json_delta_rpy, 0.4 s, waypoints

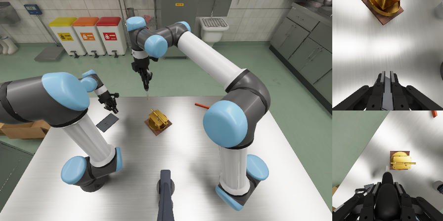R 503 111 367, 1 0 -100, -78 -63 -1, 35. L 480 357 107, -34 -38 -86, -94 10 32, 11. Camera -86 -1 856, 60 -1 -80, -2 -100 0

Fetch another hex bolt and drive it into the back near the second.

{"right": {"position": {"x": 0.1, "y": -0.1, "z": 1.0}, "rotation": {"roll": 0.0, "pitch": -0.1, "yaw": 0.0}, "grip": 0.29}, "left": {"position": {"x": -28.7, "y": 62.4, "z": 0.2}, "rotation": {"roll": 15.7, "pitch": -9.1, "yaw": 18.2}}}
